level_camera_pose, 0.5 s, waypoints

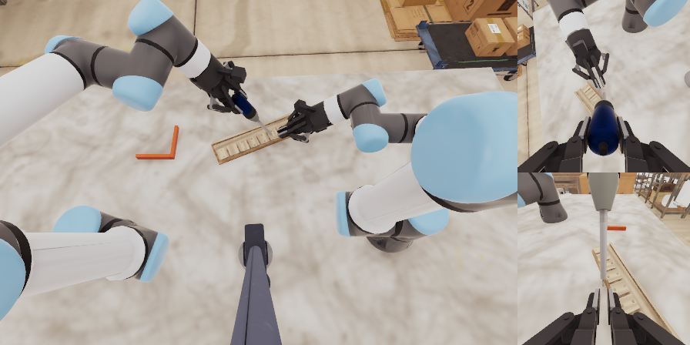R 84 719 468, -80 59 -4, -5 0 100, 10. L -56 564 462, 52 85 2, -29 19 -94, 36. Camera 841, 0 91 41, 100 0 0
R521680367420559496495500600010 L486641365552585502471519406036

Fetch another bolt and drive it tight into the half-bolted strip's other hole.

R545680373430571506518510598010 L484642365534594501468512406026
